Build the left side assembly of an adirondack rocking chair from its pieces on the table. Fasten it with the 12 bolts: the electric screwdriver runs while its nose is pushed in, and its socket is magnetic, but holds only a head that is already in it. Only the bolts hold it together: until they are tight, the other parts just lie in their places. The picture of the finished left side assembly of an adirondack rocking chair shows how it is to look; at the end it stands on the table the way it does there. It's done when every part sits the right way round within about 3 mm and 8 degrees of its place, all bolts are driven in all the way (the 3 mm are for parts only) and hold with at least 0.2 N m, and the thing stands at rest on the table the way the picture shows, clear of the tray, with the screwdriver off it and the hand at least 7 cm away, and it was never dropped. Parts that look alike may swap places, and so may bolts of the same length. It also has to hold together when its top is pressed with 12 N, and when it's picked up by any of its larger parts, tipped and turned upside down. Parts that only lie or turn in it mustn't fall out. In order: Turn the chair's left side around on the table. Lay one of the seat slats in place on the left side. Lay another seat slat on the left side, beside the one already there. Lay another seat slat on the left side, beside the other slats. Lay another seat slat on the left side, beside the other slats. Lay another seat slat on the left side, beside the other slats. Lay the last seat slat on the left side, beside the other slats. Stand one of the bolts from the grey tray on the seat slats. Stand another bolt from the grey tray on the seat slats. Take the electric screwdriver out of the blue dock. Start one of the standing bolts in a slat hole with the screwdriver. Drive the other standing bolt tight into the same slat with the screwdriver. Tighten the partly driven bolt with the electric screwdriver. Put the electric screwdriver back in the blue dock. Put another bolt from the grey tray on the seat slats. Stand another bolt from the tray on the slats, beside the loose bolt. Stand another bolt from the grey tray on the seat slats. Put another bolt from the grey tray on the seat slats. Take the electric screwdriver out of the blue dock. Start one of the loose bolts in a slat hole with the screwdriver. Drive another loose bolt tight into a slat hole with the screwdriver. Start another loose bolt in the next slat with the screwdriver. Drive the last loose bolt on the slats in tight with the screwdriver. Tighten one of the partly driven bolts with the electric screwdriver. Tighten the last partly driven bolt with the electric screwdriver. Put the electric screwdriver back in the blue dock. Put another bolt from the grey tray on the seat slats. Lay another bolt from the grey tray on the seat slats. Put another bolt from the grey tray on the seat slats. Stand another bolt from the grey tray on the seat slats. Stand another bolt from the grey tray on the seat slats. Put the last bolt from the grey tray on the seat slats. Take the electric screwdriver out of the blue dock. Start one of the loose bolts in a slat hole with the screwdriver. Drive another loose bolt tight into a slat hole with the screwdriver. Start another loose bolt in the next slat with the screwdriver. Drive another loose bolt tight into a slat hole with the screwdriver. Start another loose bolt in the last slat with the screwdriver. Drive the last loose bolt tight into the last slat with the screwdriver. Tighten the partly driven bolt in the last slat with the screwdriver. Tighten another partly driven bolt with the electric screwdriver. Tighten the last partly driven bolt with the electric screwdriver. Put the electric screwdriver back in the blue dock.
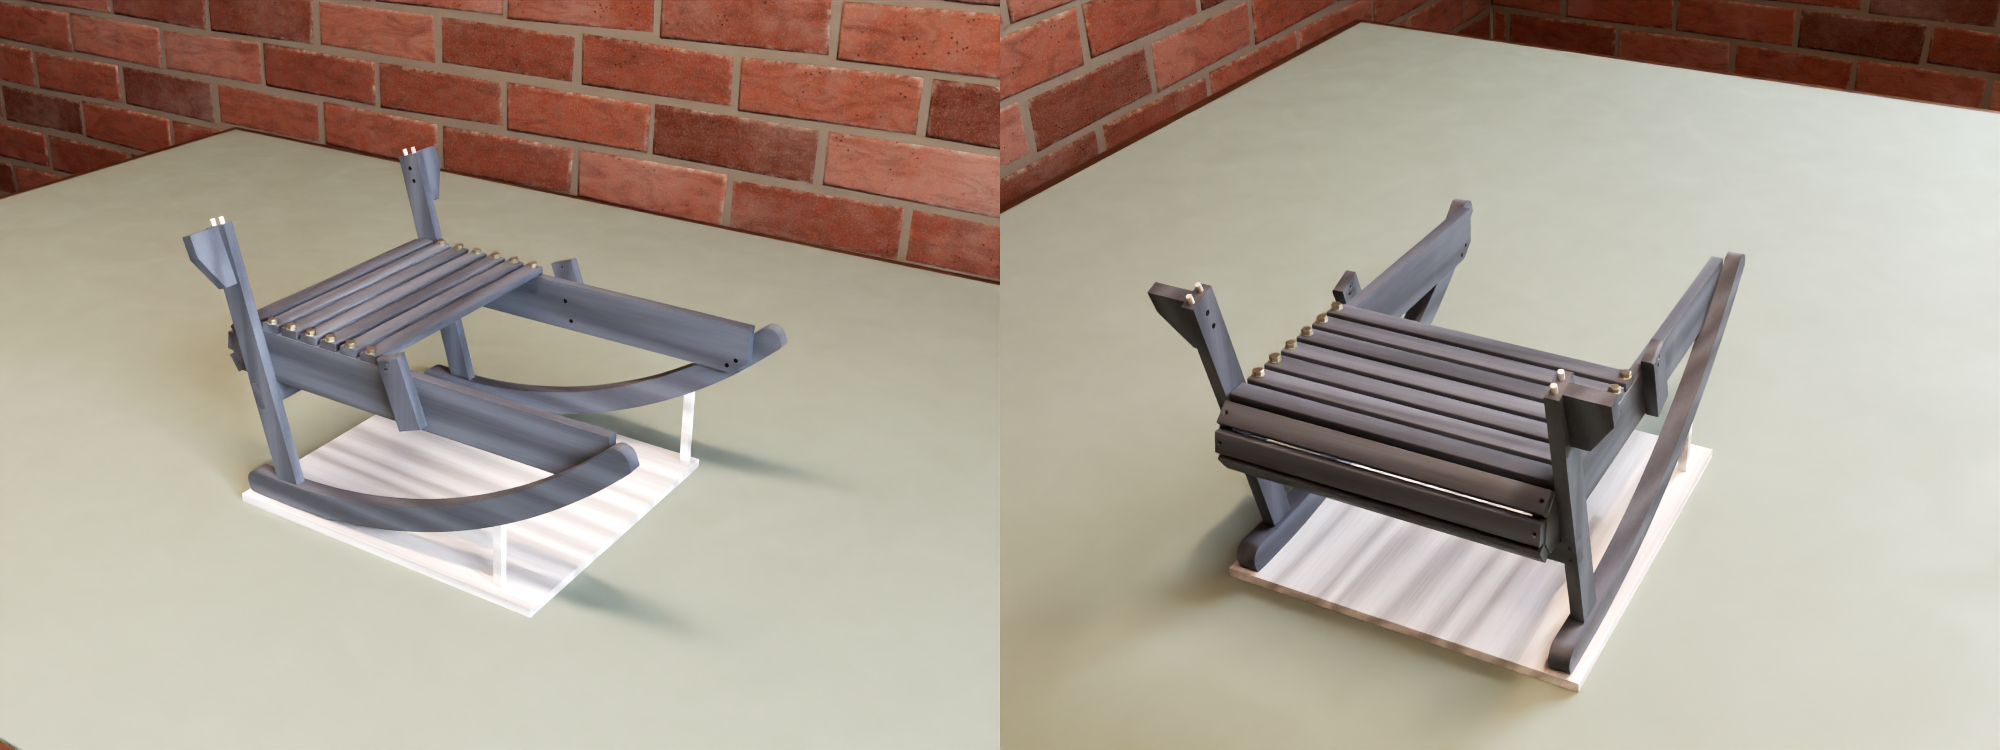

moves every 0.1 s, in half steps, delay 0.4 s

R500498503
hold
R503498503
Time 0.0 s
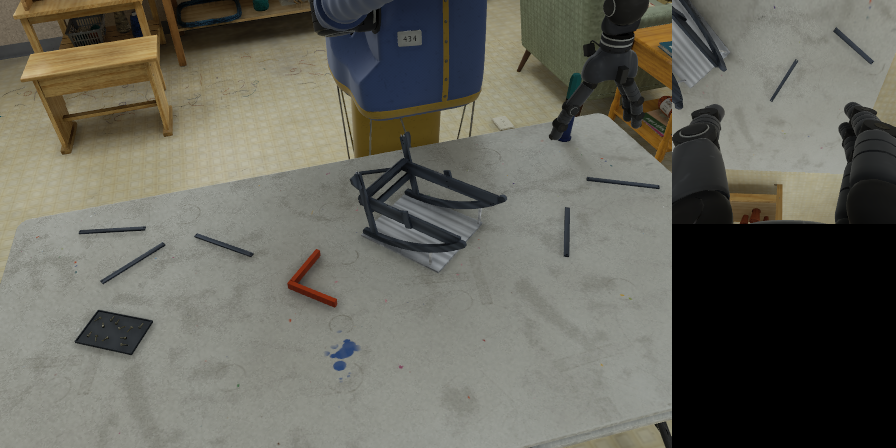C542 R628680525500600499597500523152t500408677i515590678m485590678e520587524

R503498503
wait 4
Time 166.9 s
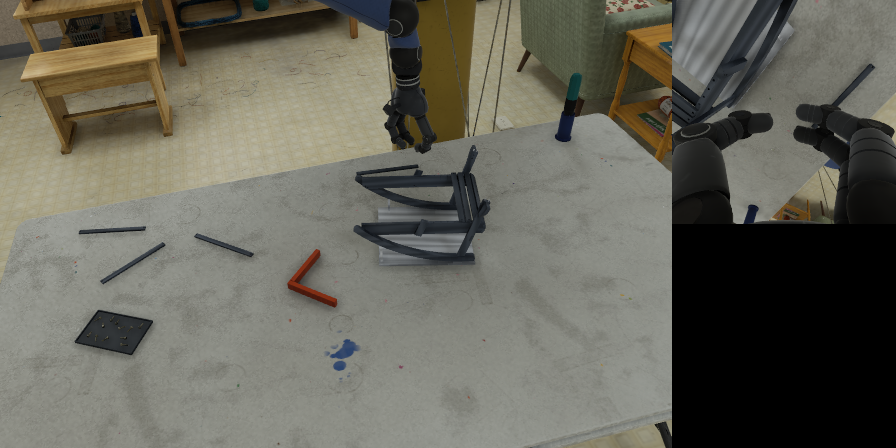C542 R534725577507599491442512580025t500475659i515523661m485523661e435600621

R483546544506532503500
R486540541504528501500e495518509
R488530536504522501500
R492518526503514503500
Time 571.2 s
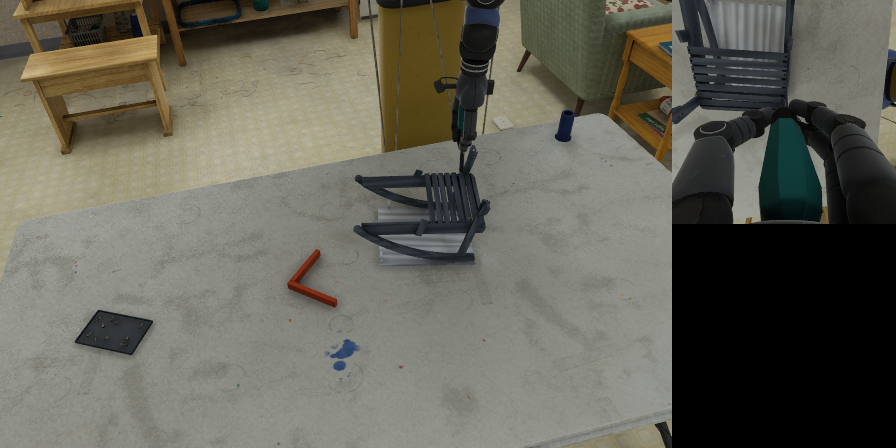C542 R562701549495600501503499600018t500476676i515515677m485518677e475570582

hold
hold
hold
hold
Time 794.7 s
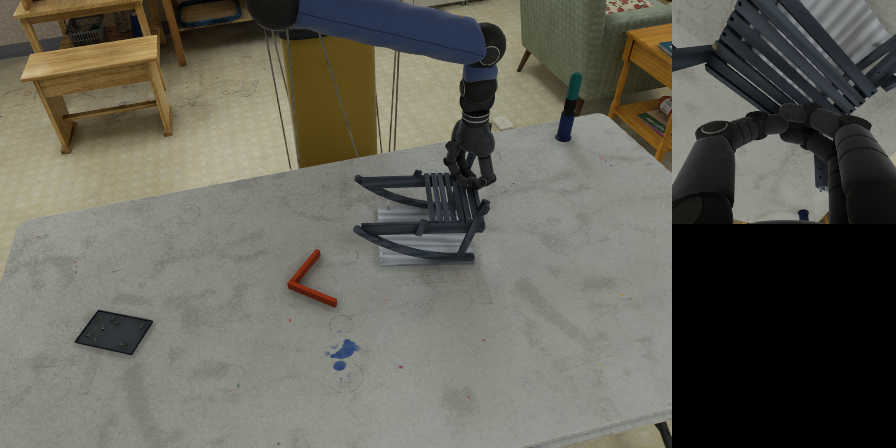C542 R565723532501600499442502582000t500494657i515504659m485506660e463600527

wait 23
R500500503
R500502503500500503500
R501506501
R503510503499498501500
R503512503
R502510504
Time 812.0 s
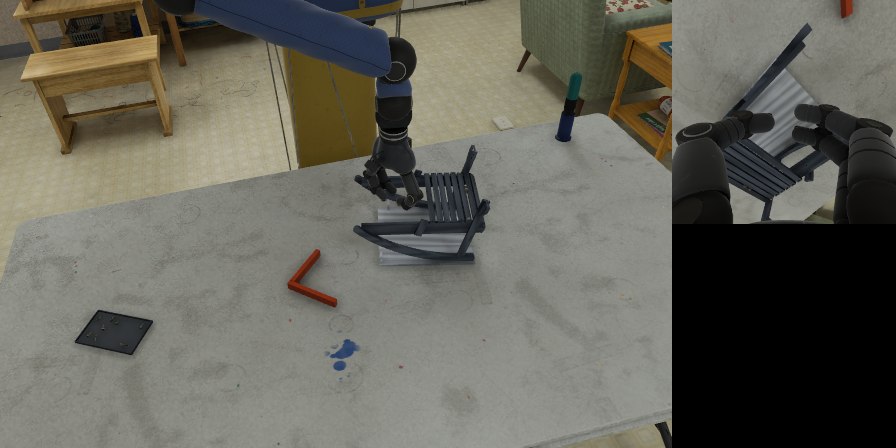C542 R515720516500600501434499575022t500477658i515521660m485521660e419587523

R404496467501496501500
R404498467501496501500e430492519
R403498469501494501500m500501500
R403496469503494500500
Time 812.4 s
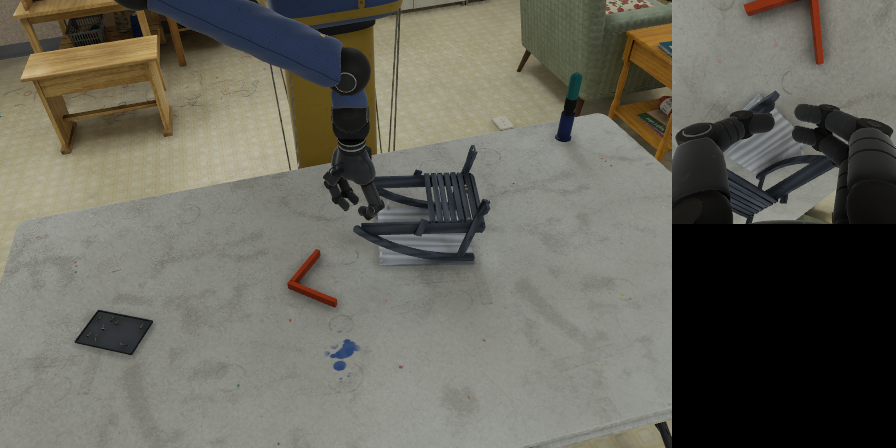C542 R496720509501600503432498573022t500477658i515521660m485521660e399584525

R400494469503494500500e434490523
R400494469501496501500
R404494470501496501500
R404500470501494501500
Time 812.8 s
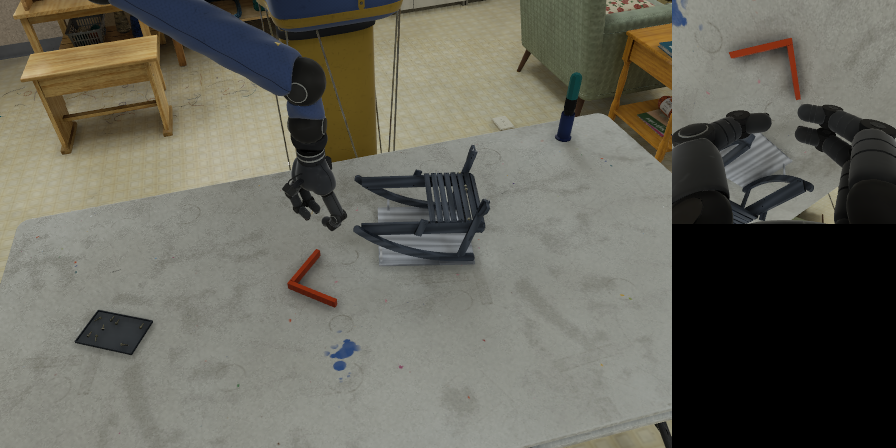C542 R471720501500600505428497570029t500473658i515525660m485525660e383582530

R403498466501494501500
R404504467501496501500e460498520
R407508470501494501500
R409514471
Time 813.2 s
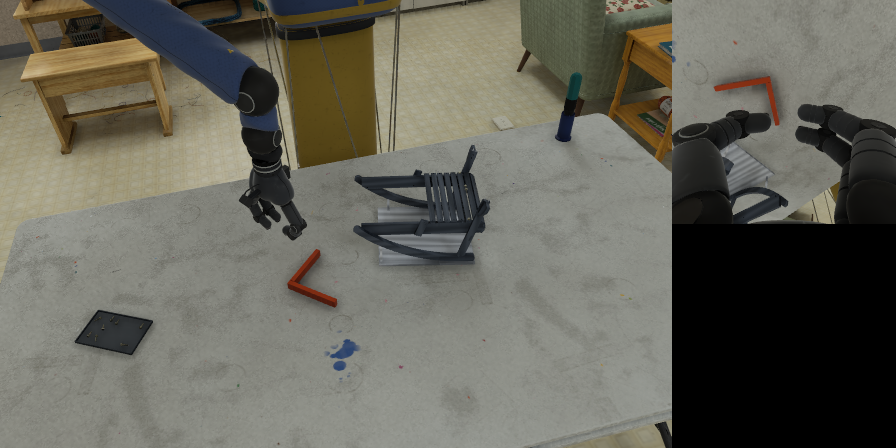C542 R452720495500600506426496567030t500473658i515525660m485526660e368580536

R407522473501496501500
R409522469500494500500
R409528469500494500500e474536516
R410532470500494503500
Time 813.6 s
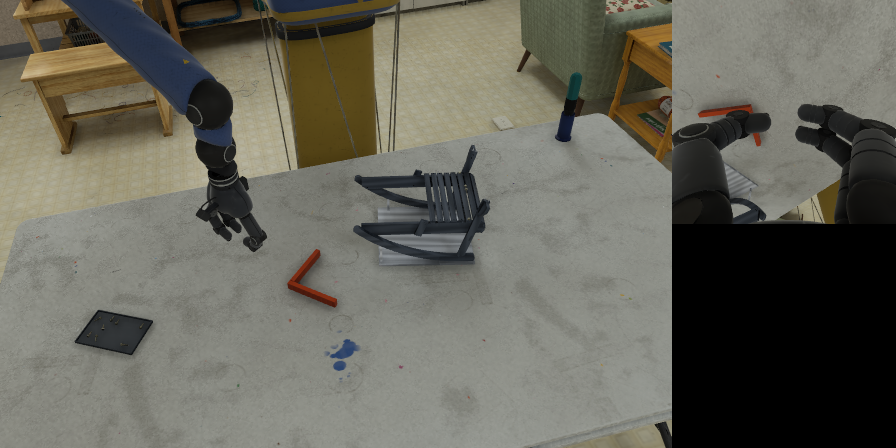C542 R428721487500600508423494563030t500473658i515525660m485526660e358579541

R409532471500494503500
R410532473
R409534471500496500500e490542507
R407538470501494501500e496554504
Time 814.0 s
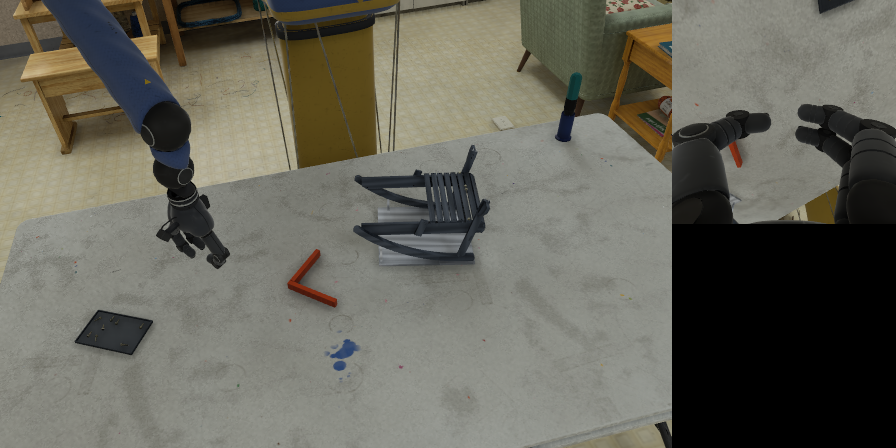C542 R407727480499600510420494560030t500473658i515525660m485526660e351583545

R409538471501494501500
R410532470500494503500
R409532471500494503500
R413536476e527550489
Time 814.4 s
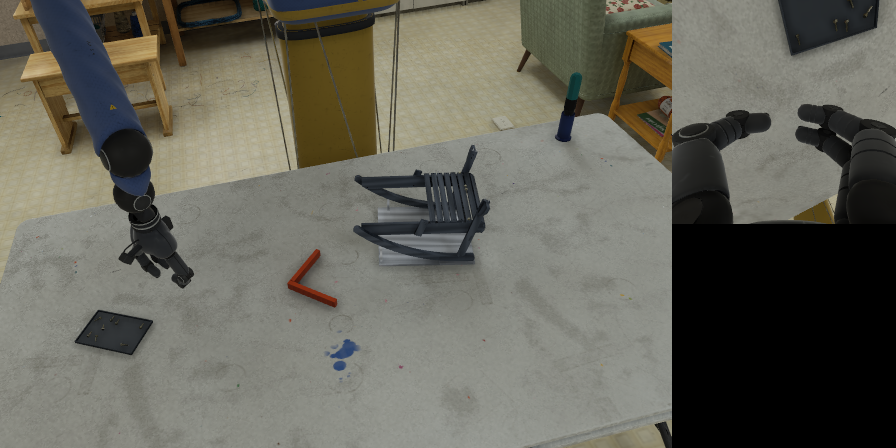C542 R386735474498599511418492557030t500473658i515525660m485526660e349590547

R422532475499496501500
R432528479499496501500
R447520483499496501500
R464510491
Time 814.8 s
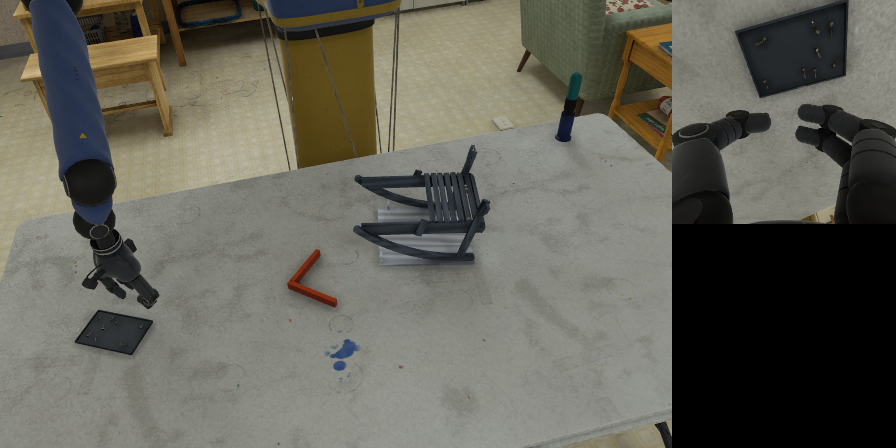C542 R365744468497599513415491552030t500473658i515525660m485526660e350597547

R480502495499498501500
hold
R500498503
hold
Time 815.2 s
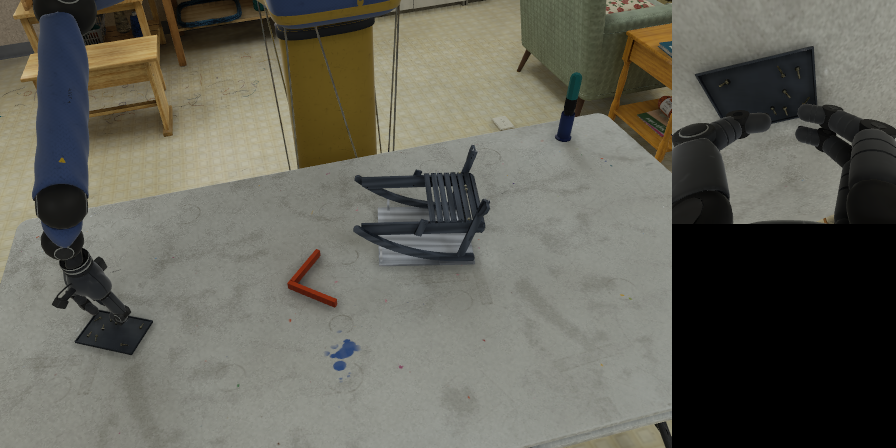C542 R350751463497599513414491550030t500473658i515525660m485526660e355605545

hold
hold
hold
hold
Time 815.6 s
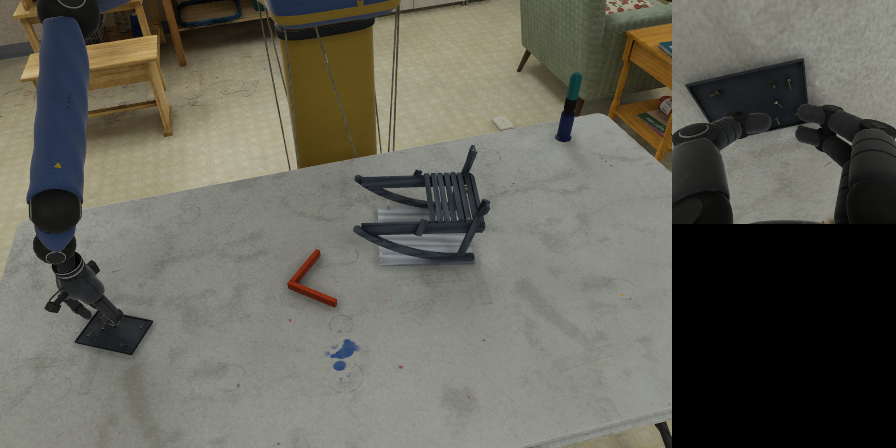C542 R347752462496599513414490549030t500473658i515525660m485526660e356606544

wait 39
Rt500502500i500498500m500498500
R503500503499500499500t500510500i500490500m500490500
R503504503496500496500t500512500i500488500m500488500
R502512504491502495500t500501499i500499499m500499499
R502516504488502492500t500502498i500499498m500498498
R502516504488502492500t500504498i500497498m500497498
R503512503491502495500t500506498
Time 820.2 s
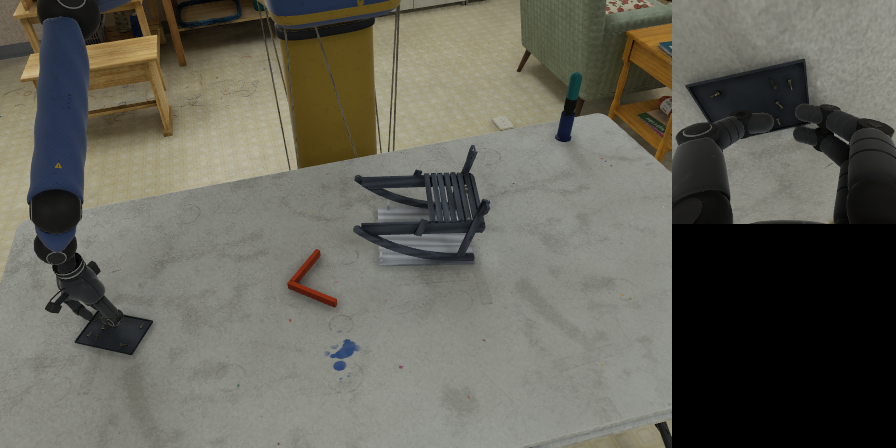C542 R347753462497599512413491549019t500479658i515520660m485520661e355606545

R503508503
R506504503t500503499i500497499m500497499
R503502503t500502500i500498500
R501502501t500502500i500498500m500498500
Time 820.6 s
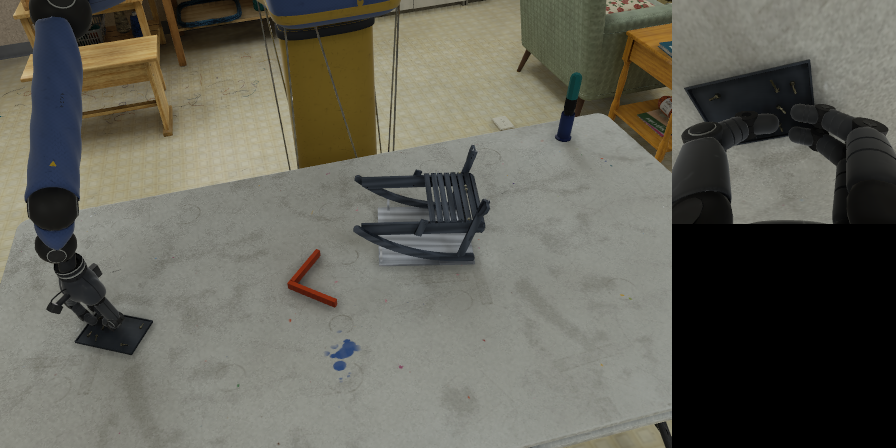C542 R347757462502600505414499551009t500484657i515516658m485516659e349608549

R500500503t500502500i500498500m500498500
Rt500502500i500498500m500497500
Rt500497503i500502503m500501502
hold
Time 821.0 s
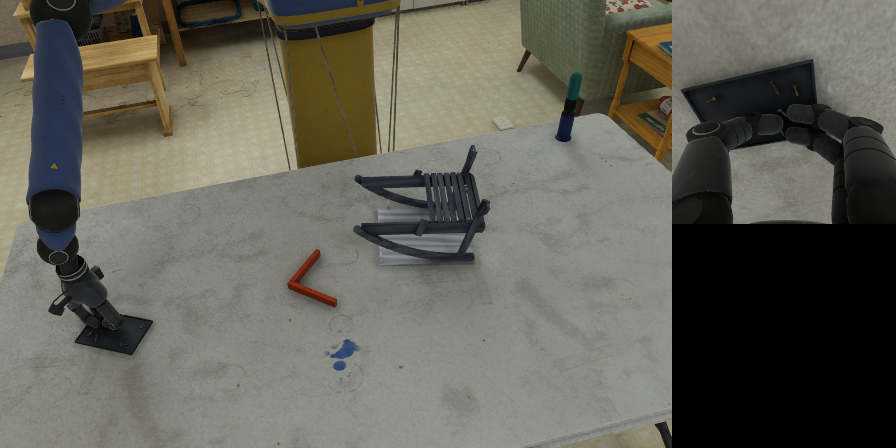C542 R348759461502600504414500551002t500488656i515512658m485513658e348609550

Ri500503503
hold
Ri500503502
hold
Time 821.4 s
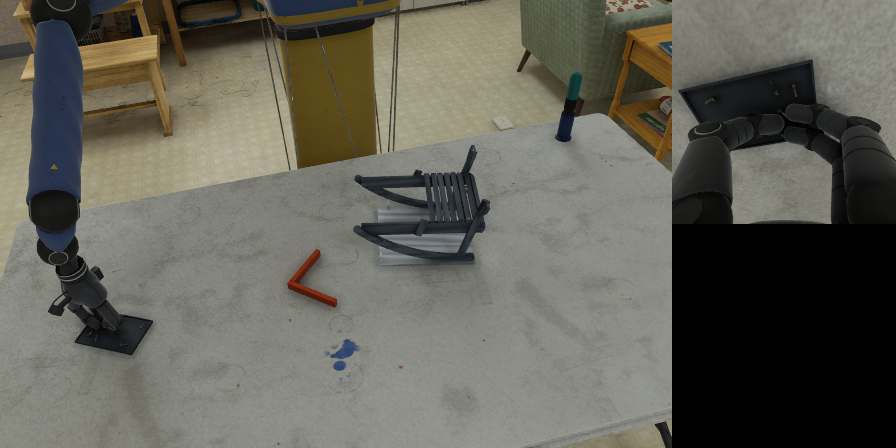C542 R347759461503600504414500551000t500489656i515511658m485511658e349609550

Ri500503503
R502500504t500499501i500504503
R502502504
hold
Rt500504501i500498502m500496501
Rt500505500i500496501m500495500
Rm500495500
Rt500500499i500499500m500499499
Rt500502499i500499500m500498499
Rt500504498i500497499m500496498
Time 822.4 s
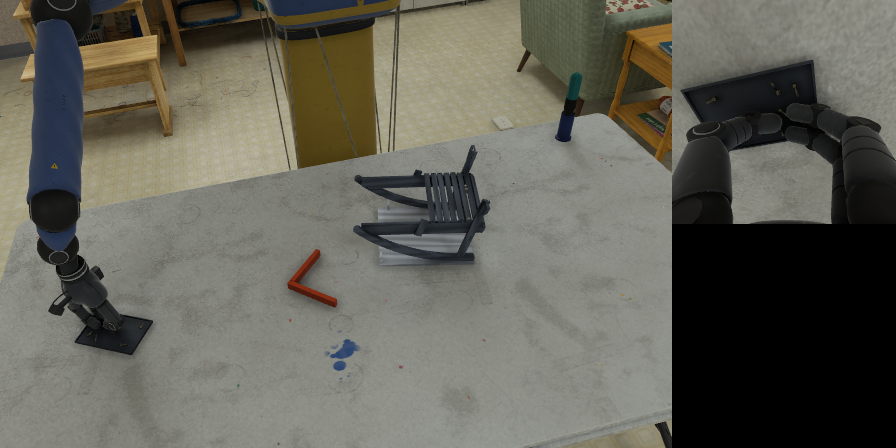C542 R348759461502600504414500551004t500486658i515512660m485512660e349609550

Rt500505498
Ri500497499
Rm500497499
hold
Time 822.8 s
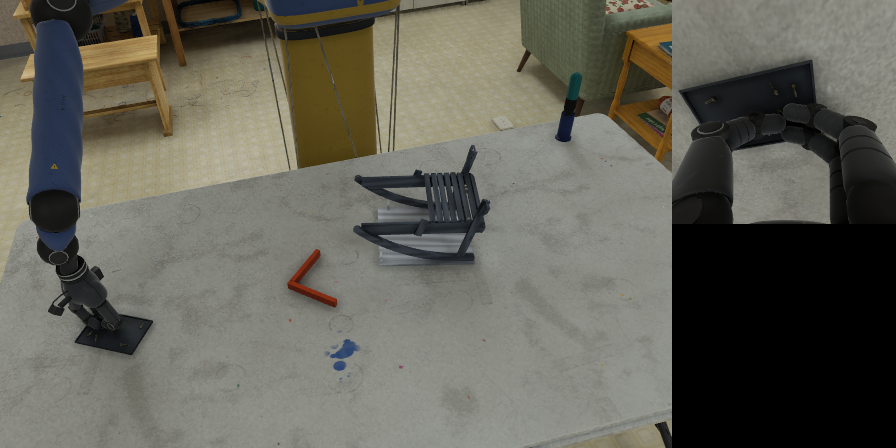C542 R347759461502600504414500551000t500491657i515508658m485507659e349609550

Rt500503499
Ri500498500
Ri500498500
Rt500501500i500500501
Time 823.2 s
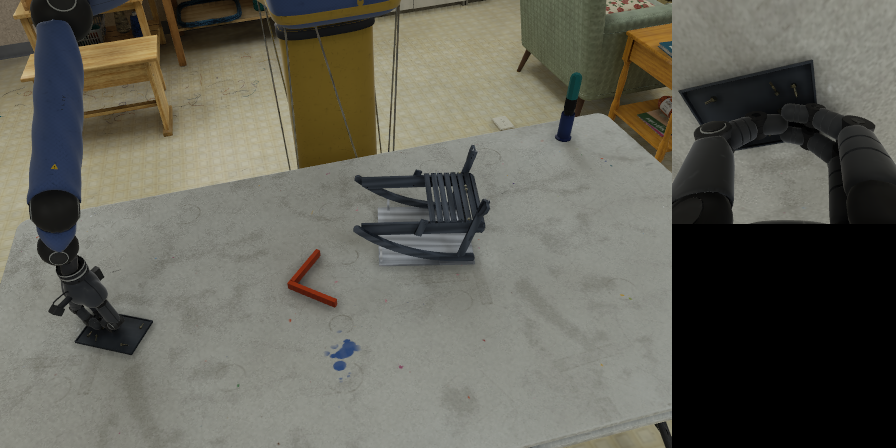C542 R348759461502600504414500551000t500493657i515506658m485506659e349609550

Rt500500501m500499500
hold
hold
R502496504t500501500
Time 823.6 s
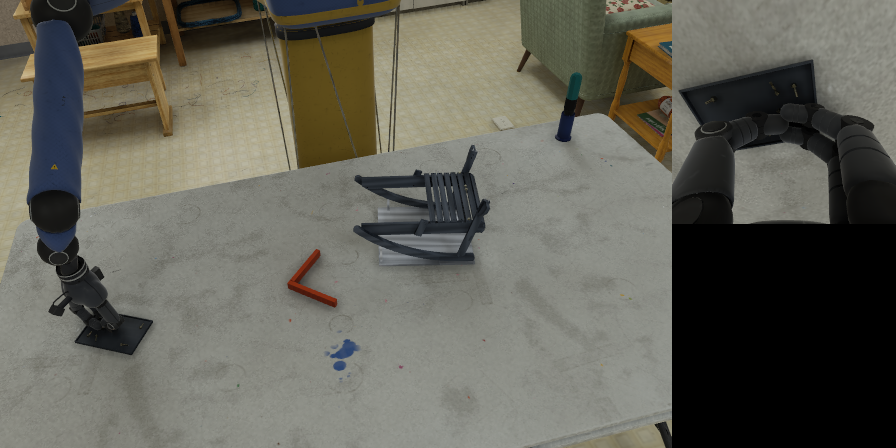C542 R348759461503600504414500551000t500494657i515505658m485506659e349609550

R502490504
R500486503i500500501
R501484501
R503484503
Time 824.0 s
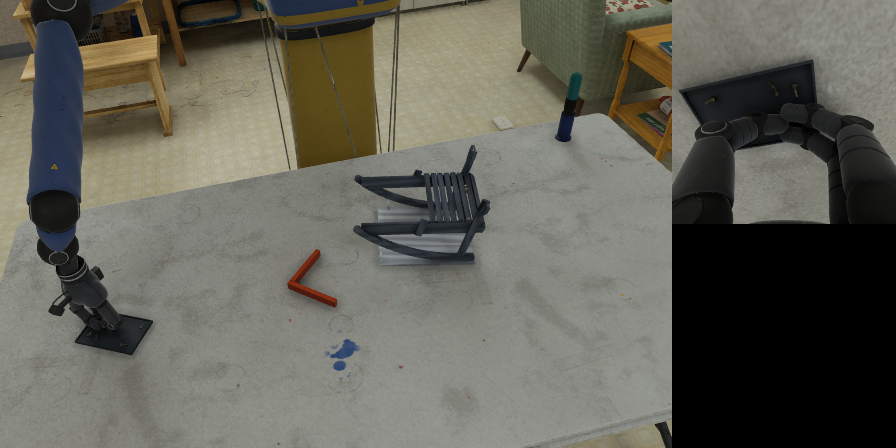C542 R348759461503600504414500551000t500493657i515505658m485506659e349609550

R503486503m500498499
R502490504
Rt500502499i500499499
R500496503
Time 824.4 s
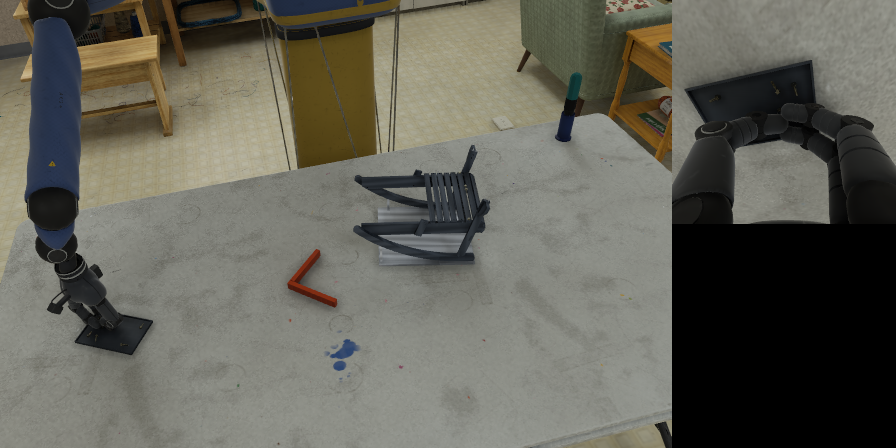C542 R348757461503600504414500551000t500493658i515506659m485506660e348608550

hold
hold
Ri500499500
R502492504
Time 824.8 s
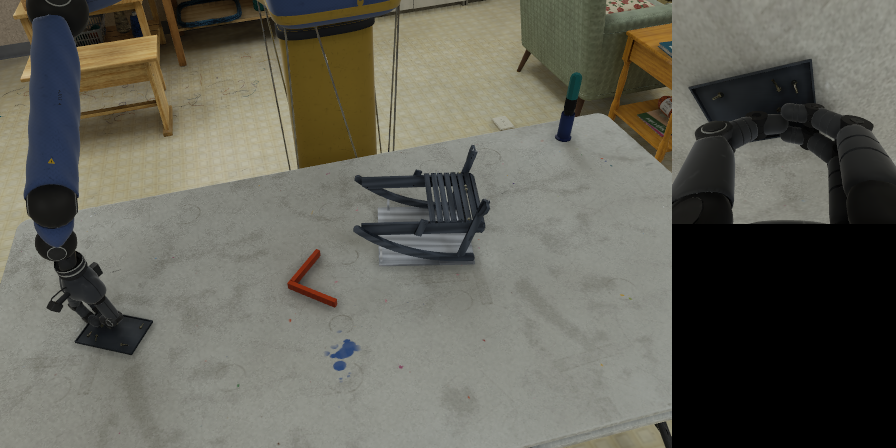C542 R348756461503600504414500551000t500494658i515505659m485506660e347607550

R502490504
R502486507
R506484511
R512482517
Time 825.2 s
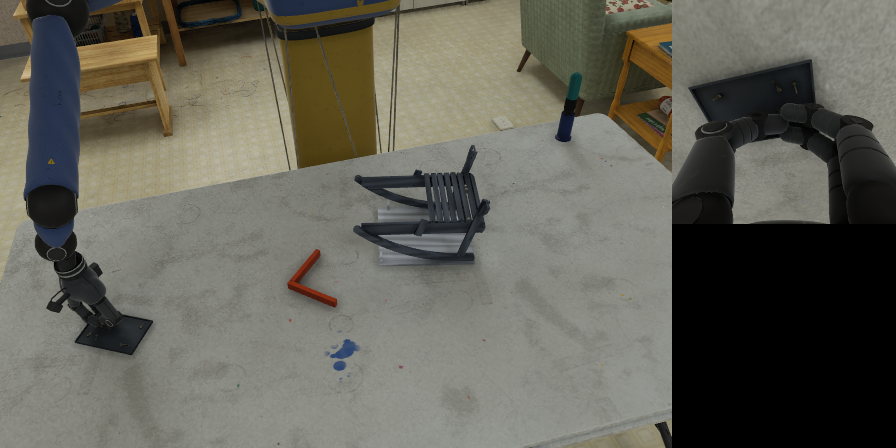C542 R348756461503600504414500551000t500494658i515505659m485506660e347607550

R515482522
R513486524
R509490520
R506494511
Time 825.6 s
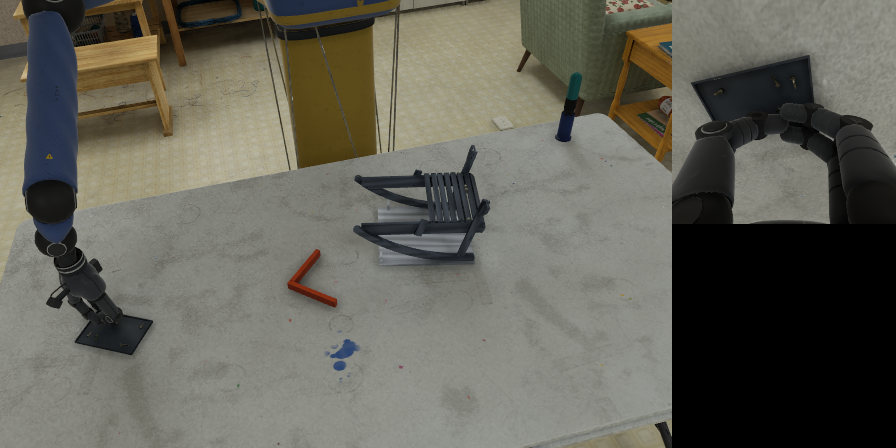C542 R348754463502600504414500551000t500494658i515505659m485506660e345605551

R503496506
hold
hold
hold
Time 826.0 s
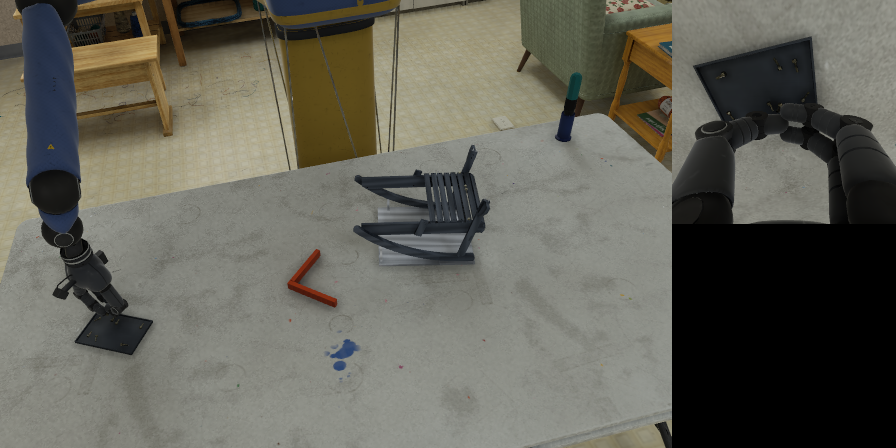C542 R351752466503600504414500551000t500494658i515505659m485506660e341603554

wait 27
R500492503t500502499m500497499
R500484503t500503498i500498499m500496498
R500472503
R500452503500502500500m500497498
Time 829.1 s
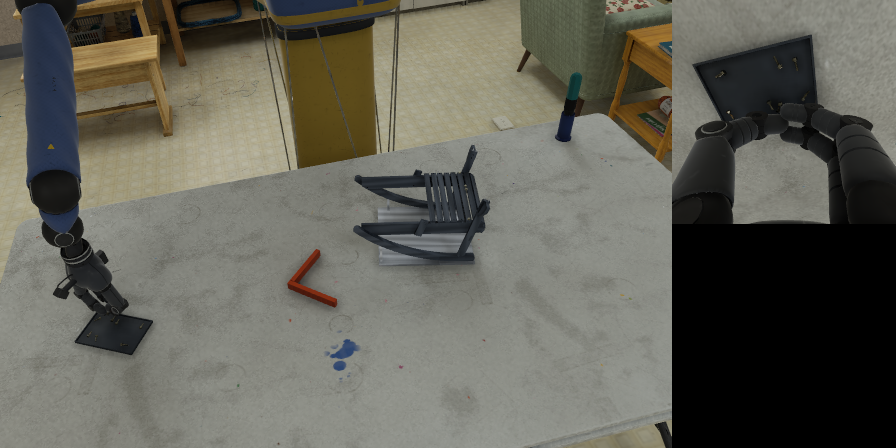C542 R351752467503600504414500551000t500494658i515505659m485506660e341603554

R500434503t500502499
R503416503500504500500
R506404503500504500500
R510400501500504500500
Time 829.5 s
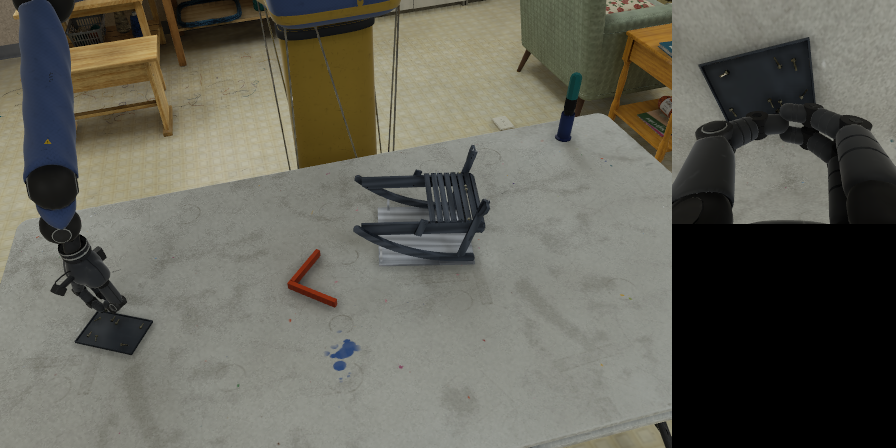C542 R351748467503600504414500551000t500494657i515504659m485505660e340601555

R516406504500504500500
R529420508501504501500
R544436514501504501500
R564458519501504501500
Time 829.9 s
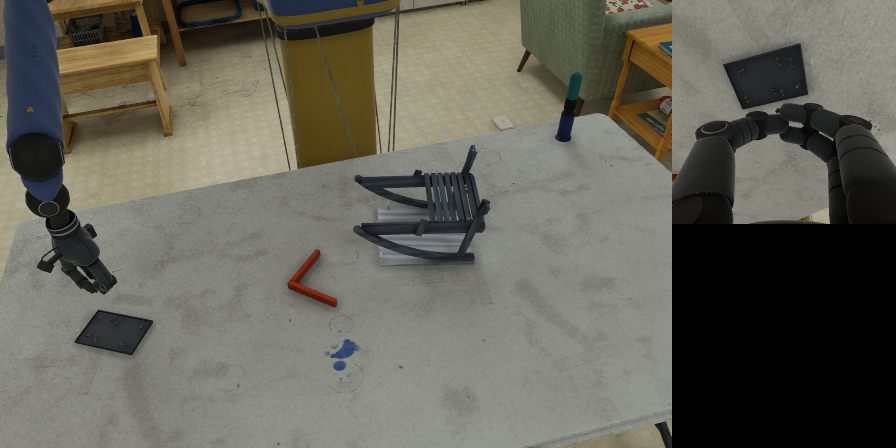C542 R351730467503600503416501554000t500494657i515504659m485505659e334592559

R578474525501504501500
R594486529500504500500
R603492531501506499500
R601494530
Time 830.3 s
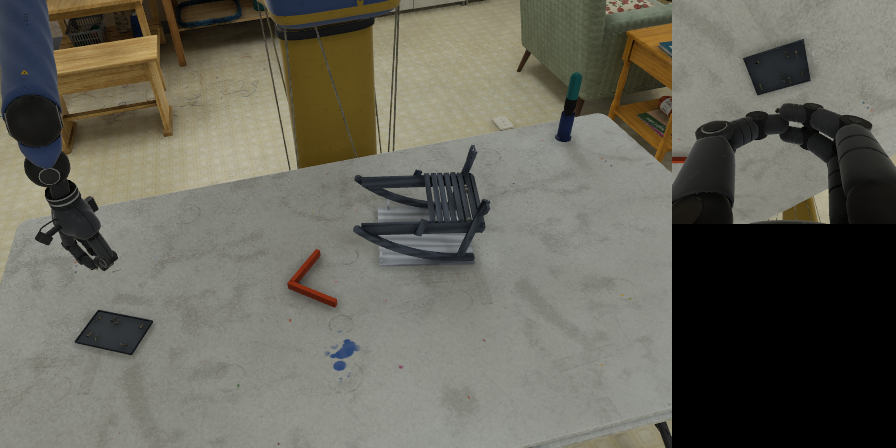C542 R358714468502600502417501556000t500494657i515504659m485505659e330585563

R600494528500504500500e528502477
R601496530500504500500
R603500531500504500500
R601502533500504500500e535510472
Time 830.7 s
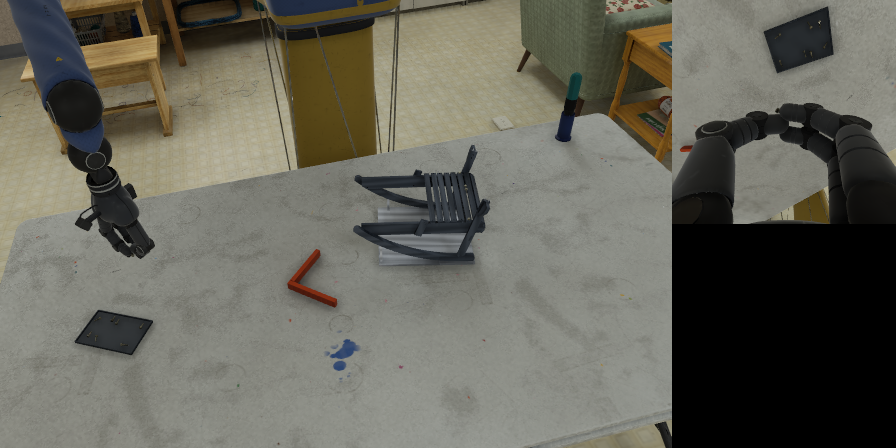C542 R379712474502600502420500559000t500494657i515504659m485505659e331584561

R603496528499504499500
R603496531499504499500
R606496534500506500500e546506466
R603494531
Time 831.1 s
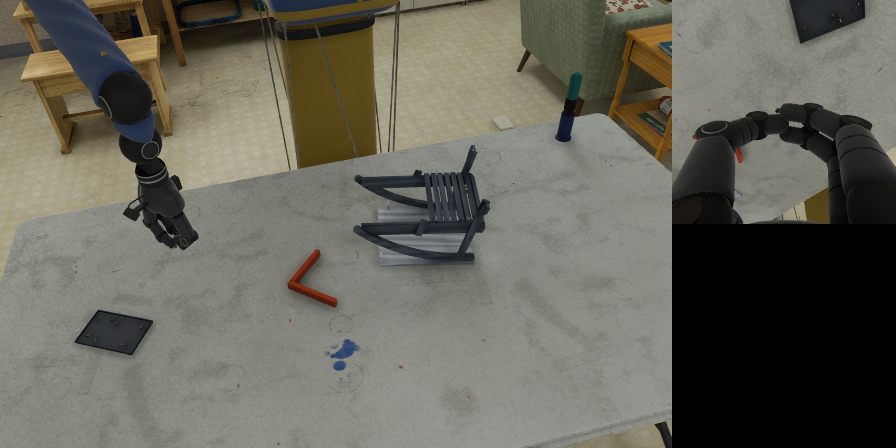C542 R401712479501600502421500562000t500494657i515504659m485505659e337585556

R603494531500504500500
R603494531500504500500
R603498534501504499500e558508464
R601498533501504499500
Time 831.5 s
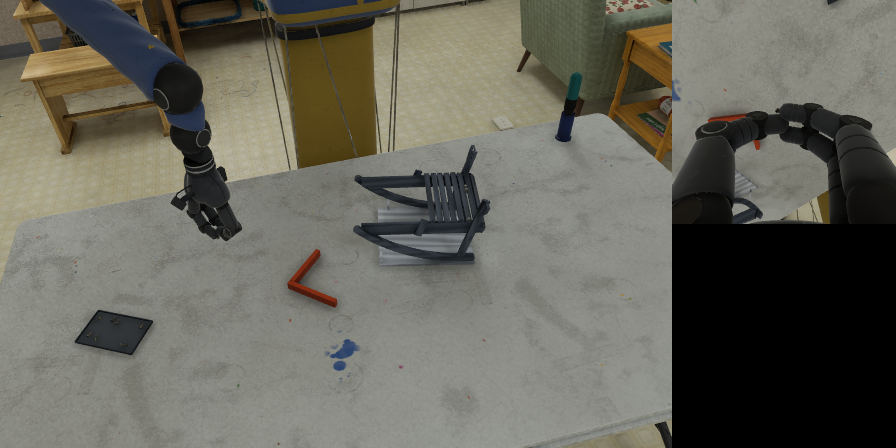C542 R424712485502600501424501565000t500494657i515504659m485505659e345585550

R600498531500504500500
R604498532500504500500
R606496531499504499500e573508467
R604496530499504499500
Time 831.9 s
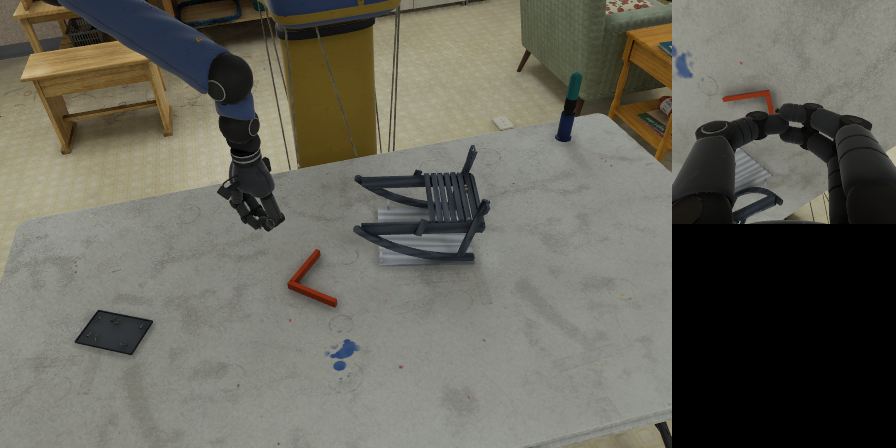C542 R446712491502600501426501567000t500494657i515504659m485505659e357586542

R603496531500504500500
R600496531500506500500
R600494528
R600494531499504501500e588494476
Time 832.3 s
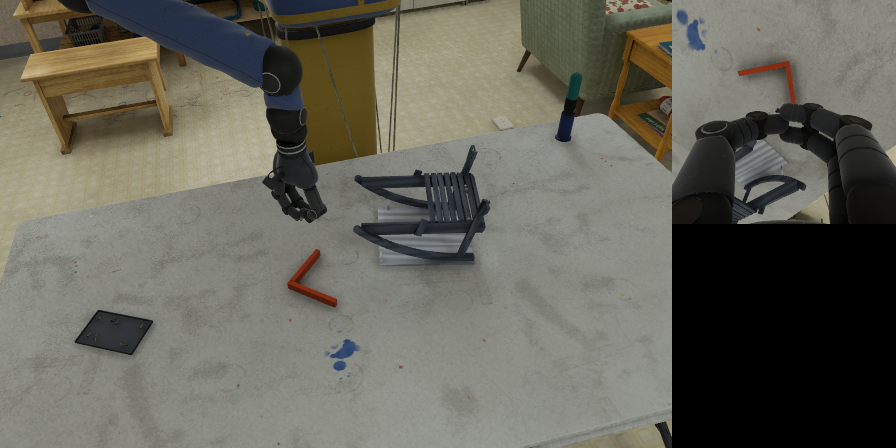C542 R469712497502600501428501569000t500494657i515504659m485505659e372588534

R600496534499504501500e601472477
R601496533500504500500
R604494530499504499500e593498486
R601502533500504500500
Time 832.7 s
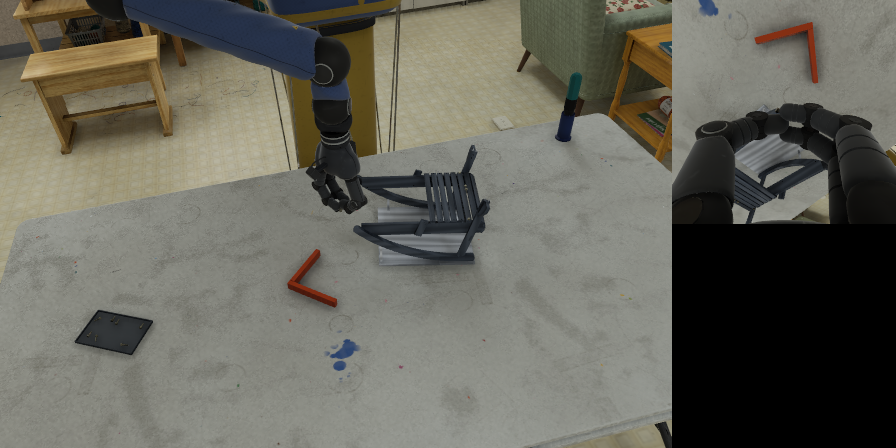C542 R488712502502600501430501572000t500494657i515504659m485505659e389590528

R603496531499504499500
R603500531499504499500
R601500533499504501500e602500500
R601498533499506501500e611474505
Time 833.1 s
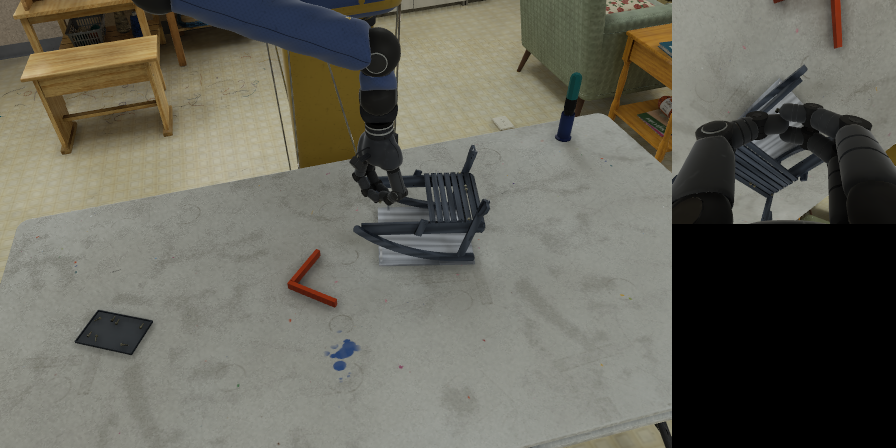C542 R513712509501600500433501574000t500494657i515504659m485505659e411587523

R599498533
R598496530499504499500e595502513
R593504527499504499500
R580520523499504499500
